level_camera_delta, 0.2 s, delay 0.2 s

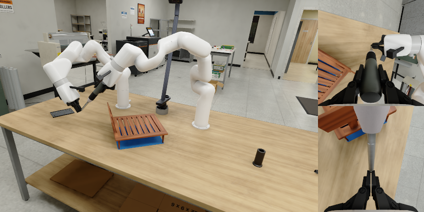R -447 467 1033, 49 87 -8, -17 1 -99, 2. L -298 324 1006, -62 77 10, -73 -63 26, 32. Camera 646, 2 38 92, 100 -5 0

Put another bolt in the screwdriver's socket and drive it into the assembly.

R504499499501500507499 L499500501498501501468
